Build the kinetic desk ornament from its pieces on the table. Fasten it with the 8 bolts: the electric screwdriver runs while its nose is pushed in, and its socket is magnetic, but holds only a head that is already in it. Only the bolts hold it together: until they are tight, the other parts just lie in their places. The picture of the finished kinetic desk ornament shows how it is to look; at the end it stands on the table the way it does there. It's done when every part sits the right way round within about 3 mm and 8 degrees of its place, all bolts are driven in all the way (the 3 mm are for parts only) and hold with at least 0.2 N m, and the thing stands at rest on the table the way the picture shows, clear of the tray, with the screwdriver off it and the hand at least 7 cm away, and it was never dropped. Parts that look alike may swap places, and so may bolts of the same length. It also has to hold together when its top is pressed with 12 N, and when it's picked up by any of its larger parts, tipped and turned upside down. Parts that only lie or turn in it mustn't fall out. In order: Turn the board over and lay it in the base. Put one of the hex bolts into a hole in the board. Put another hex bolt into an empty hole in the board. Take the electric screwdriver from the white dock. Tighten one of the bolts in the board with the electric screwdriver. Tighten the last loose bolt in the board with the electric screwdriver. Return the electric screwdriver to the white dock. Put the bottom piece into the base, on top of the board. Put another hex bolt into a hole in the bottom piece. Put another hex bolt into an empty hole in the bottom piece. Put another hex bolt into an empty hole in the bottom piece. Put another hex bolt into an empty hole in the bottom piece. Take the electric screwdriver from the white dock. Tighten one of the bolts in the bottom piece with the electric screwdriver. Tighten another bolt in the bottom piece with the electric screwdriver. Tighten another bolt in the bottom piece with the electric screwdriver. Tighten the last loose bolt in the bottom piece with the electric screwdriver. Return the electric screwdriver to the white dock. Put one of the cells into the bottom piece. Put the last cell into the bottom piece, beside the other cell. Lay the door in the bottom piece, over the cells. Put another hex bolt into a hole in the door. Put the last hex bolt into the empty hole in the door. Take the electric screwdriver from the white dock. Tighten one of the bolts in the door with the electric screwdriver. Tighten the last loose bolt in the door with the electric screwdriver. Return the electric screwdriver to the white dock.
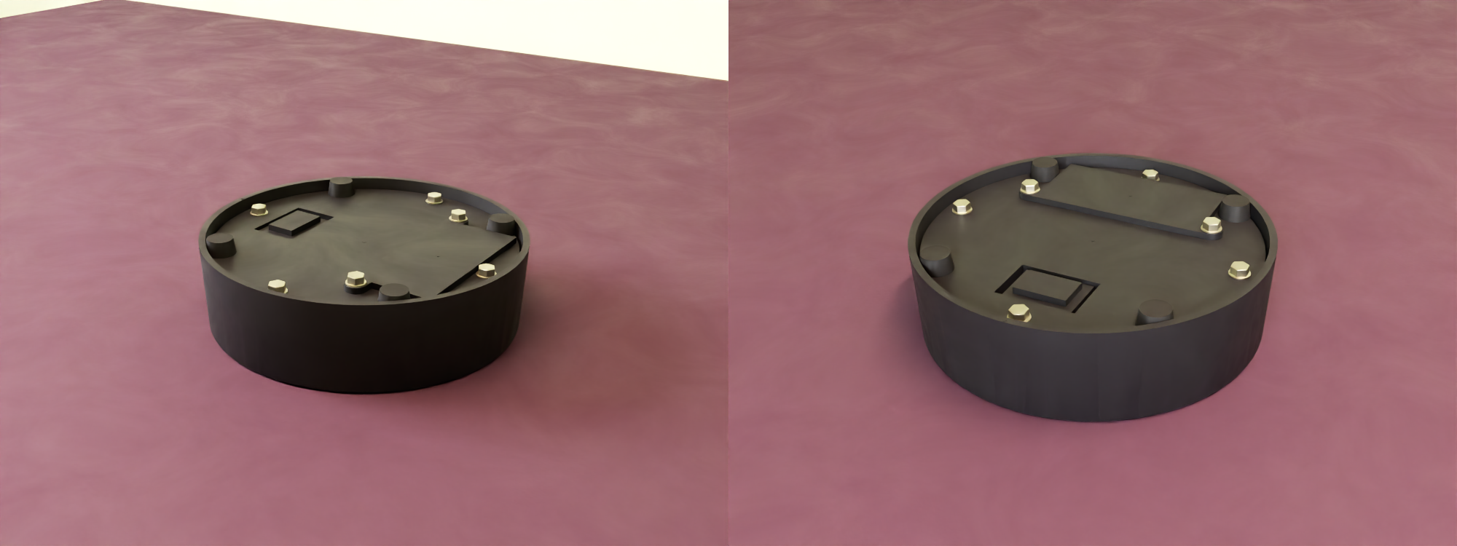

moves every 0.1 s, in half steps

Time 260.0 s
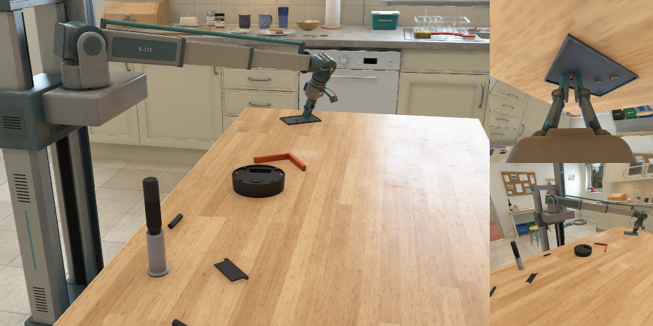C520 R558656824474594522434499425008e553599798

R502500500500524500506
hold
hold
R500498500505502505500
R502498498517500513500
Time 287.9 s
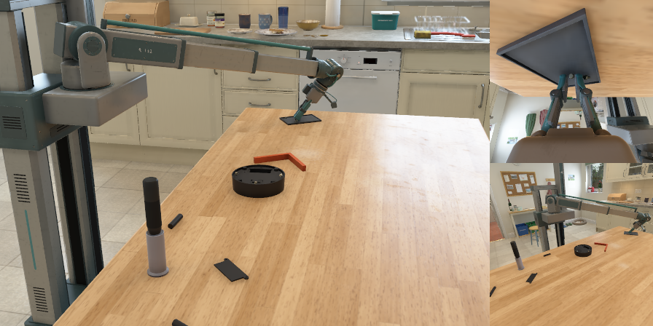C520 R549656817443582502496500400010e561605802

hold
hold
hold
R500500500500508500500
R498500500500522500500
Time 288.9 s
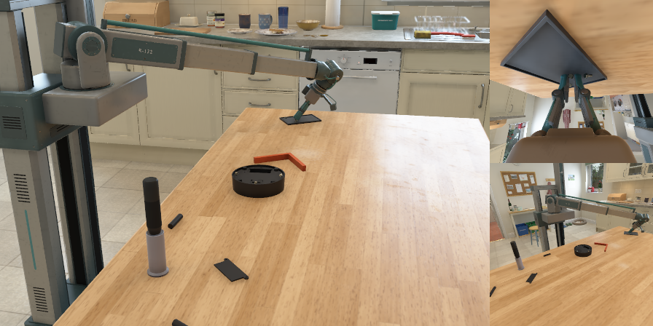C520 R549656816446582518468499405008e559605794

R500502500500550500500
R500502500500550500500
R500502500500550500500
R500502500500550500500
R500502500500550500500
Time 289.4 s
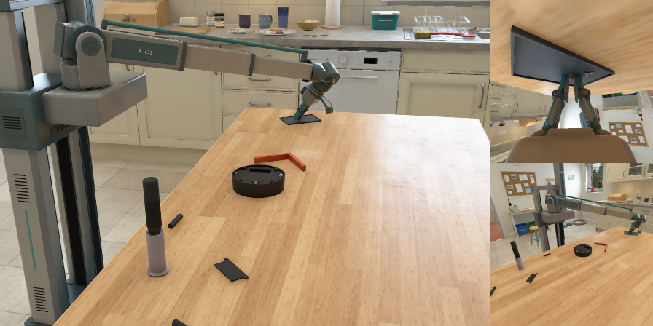C520 R549656816454582534439499421008e554604785

R500502500500548500500
R500502502500546500514
R500502500500536500506
hold
hold
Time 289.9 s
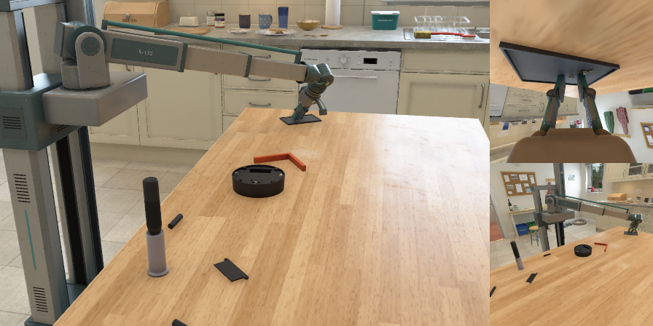C520 R548656817464582545422499438018e548604779

hold
hold
hold
R502500500507496503500
R502500498514492510500
R504500497524488518500
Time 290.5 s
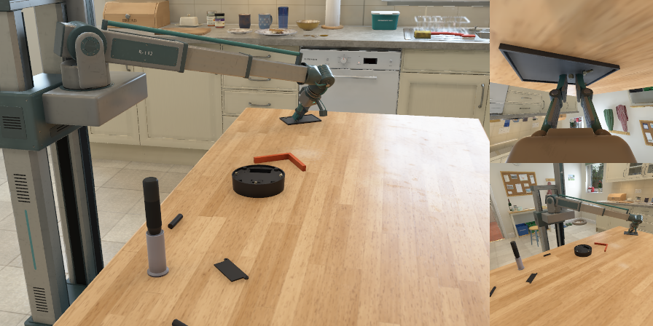C520 R549656816461579547422500437014e549605778

R506500497527484524500
R506500497529482527500
R506500497530482529500
R503502495529482527500
R503502495527484528500
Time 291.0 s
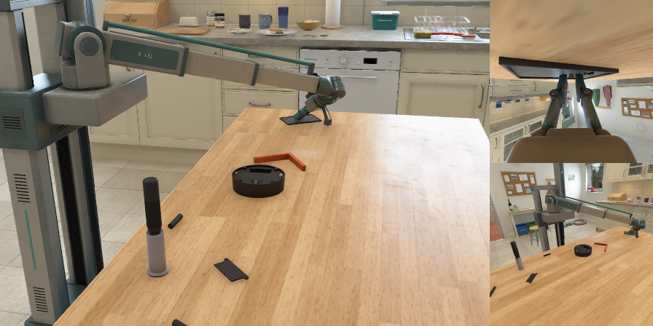C520 R550656816444561555430500429014e559614773

R504502497525484524500
R504502497520486523500
R504502497515490516500
hold
hold
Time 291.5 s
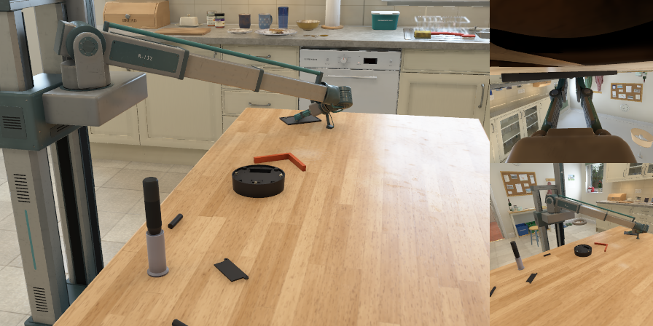C520 R550657815433548557435500424014e566622772

hold
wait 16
R500500500500496502500
R500500502500490502500
R500500502500482500500
R501500504500480500500
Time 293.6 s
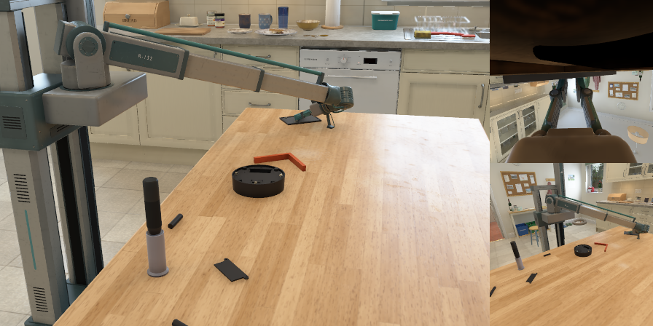C520 R550657815431547554438500421014e568623774

R500500502500480500500
hold
hold
hold
hold
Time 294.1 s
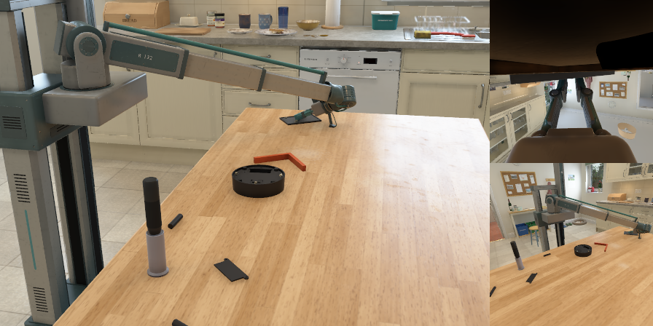C520 R550657815426547548445500416014e571623777

hold
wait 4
R500500500500500500486
hold
hold
hold
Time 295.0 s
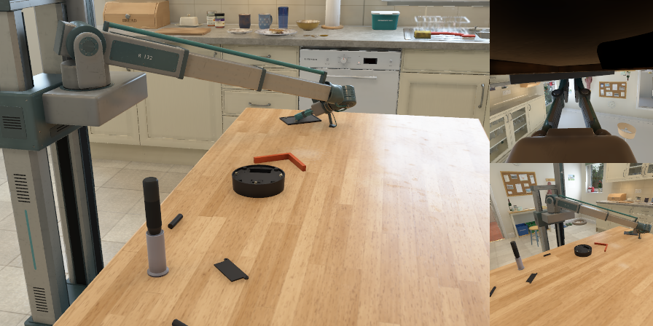C520 R550657815426547548445500416008e571623777

hold
hold
R500498500
R500494500
R500486500
R500476500
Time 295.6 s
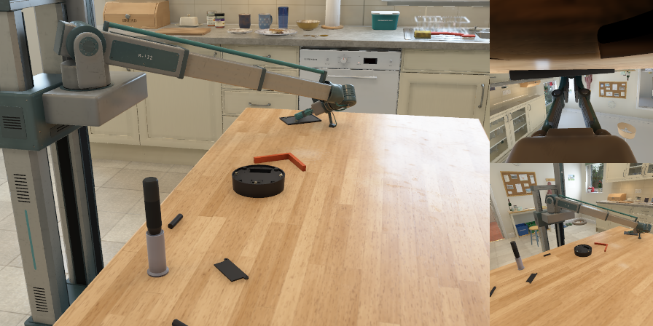C520 R550655815426547548445500416008e571622777

R500472500
hold
hold
hold
hold
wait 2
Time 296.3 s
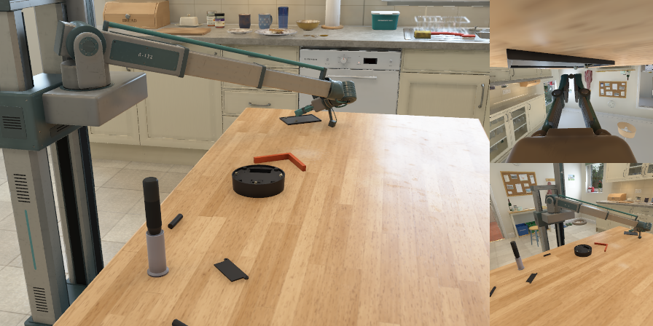C520 R550652815426547548445500416008e570619777

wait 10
R500494500
R499476494502498498500
R497454484503498493500
R490434455507494484500
R480424426512490475500
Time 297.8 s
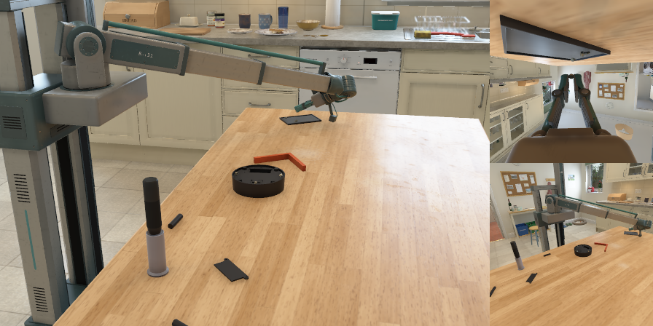C520 R550646812427549548447504415008e570614775

R469430398516486467500
R464442381519484460500
R460458371521480458500
R459472363520478456500
R459480363518476456500
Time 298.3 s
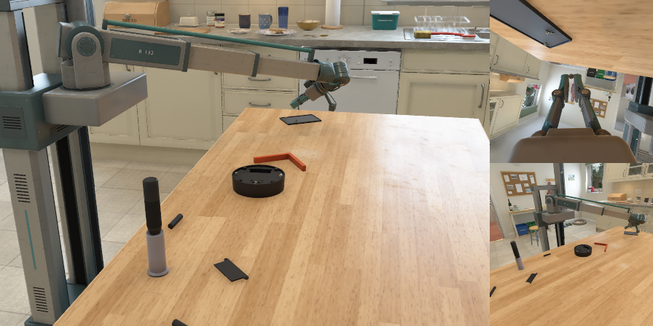C520 R543636789436561547461527412008e558598756

R460488361516476454500
R459492363516476454500
R459494363514474455500
R461498363514472455500
R462502361512472455500
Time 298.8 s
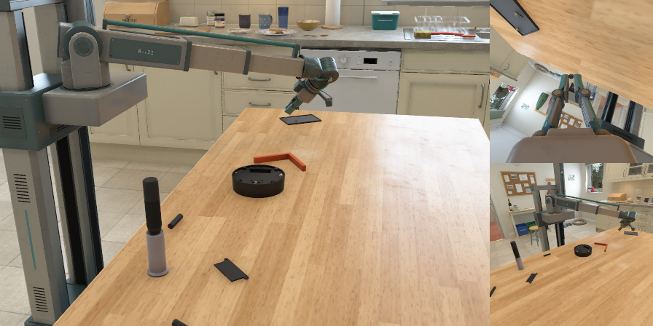C520 R535635763449573545486545412008e542590733

R462504361512470455500
R461504363510470455500
R461504365509468458500
R459504365507468458500
R459502365505468458500
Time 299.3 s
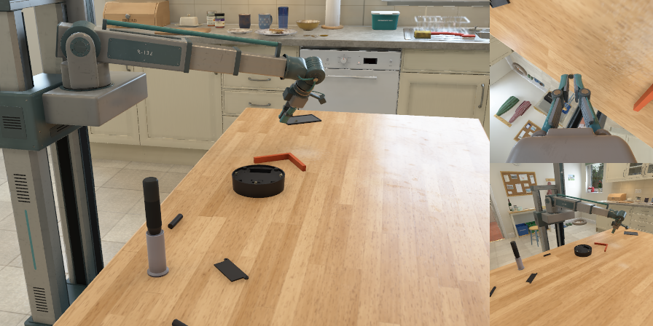C520 R528636738462583542517550415008e527585711

R457500364504466457500
R457500364502466457500
R459502363502464457500
R461502363501464459500
R465502362499464460500
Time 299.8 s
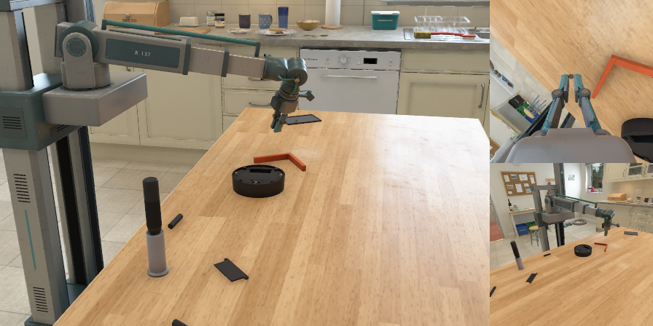C520 R521636712478590537548543424008e510581691

R465502364497464460500
R463500364495462460500
R461500363493462461500
R461500363491462463500
R458500361491462463500
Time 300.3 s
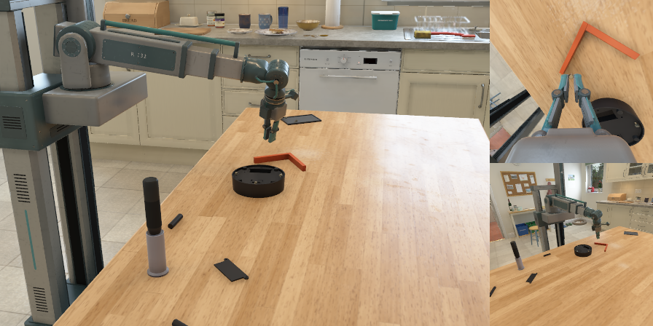C520 R514636686493595531574525438008e494578672

R457502364489462463500
R457508366489462463500
R459516373488464466500
R468530394489470474500
R477542421490478481500
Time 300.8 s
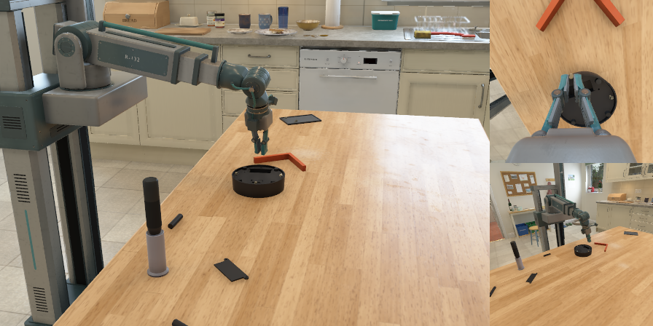C520 R506639662508596525590504456008e479579655

R489542451494486489500
R495536474
R498528490
R500524498
R500516500
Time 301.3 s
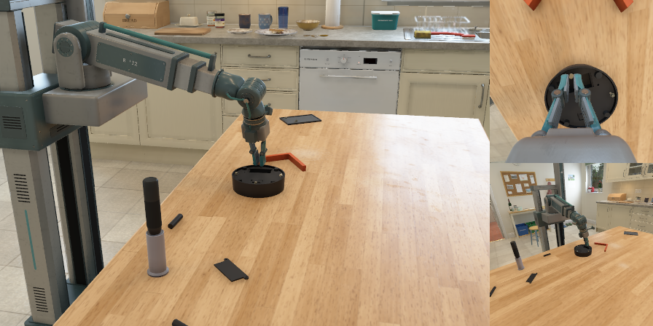C520 R505645658510597524592500460008e476584651

hold
hold
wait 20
R500504500
R500506500
R500510500
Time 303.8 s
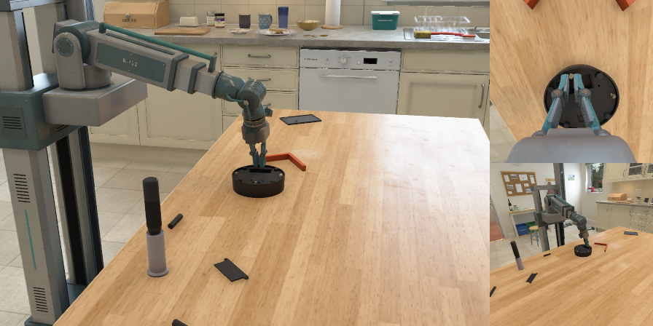C520 R505646658510597524592500460008e476585651

R500510500
hold
hold
hold
R500504500498500500500
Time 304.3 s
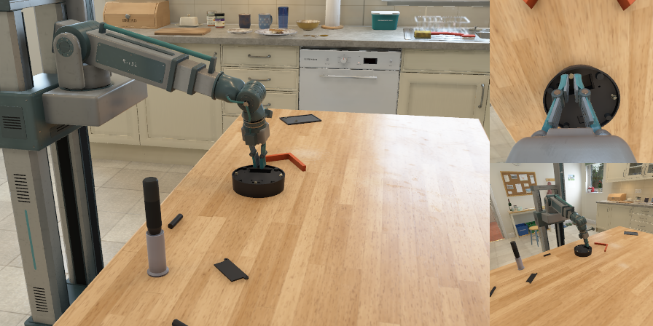C520 R505647658510597524592500460008e476586651

hold
hold
hold
hold
hold
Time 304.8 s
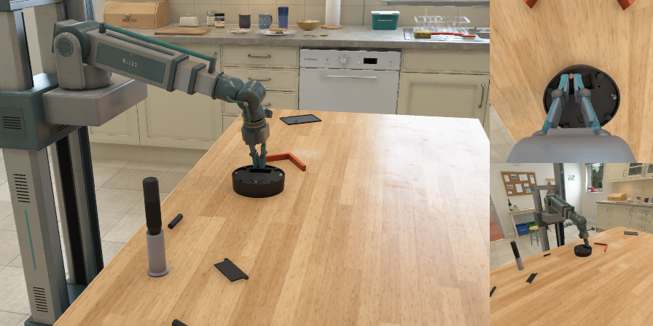C520 R505647658511597523592500460008e476586651

hold
hold
hold
hold
hold
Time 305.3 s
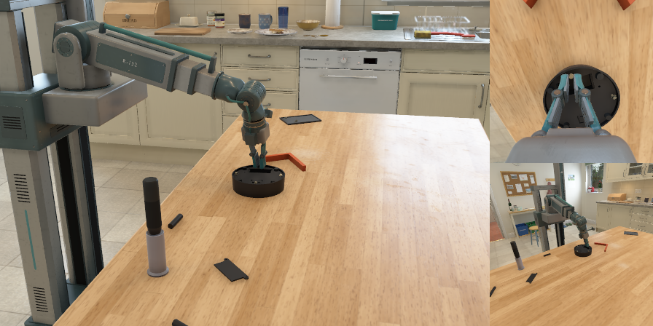C520 R505647658511597523592500460008e476586651

hold
hold
R500504500500500498500
R502504500499502496500
hold
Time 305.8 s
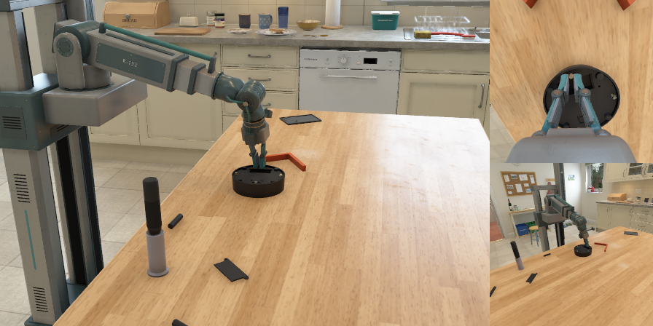C520 R505647658511597524592499460008e476586651

R502504498499502496500
hold
hold
hold
hold
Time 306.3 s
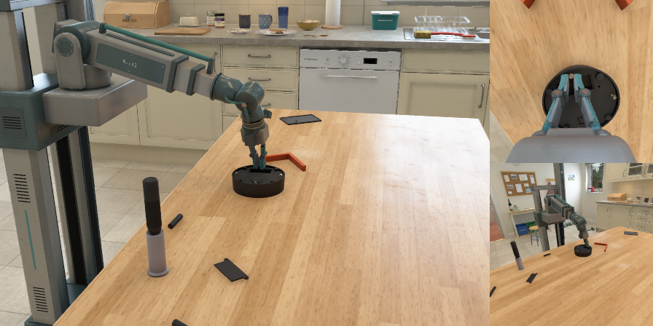C520 R505647658513596523591498459008e475586652

hold
hold
hold
hold
hold
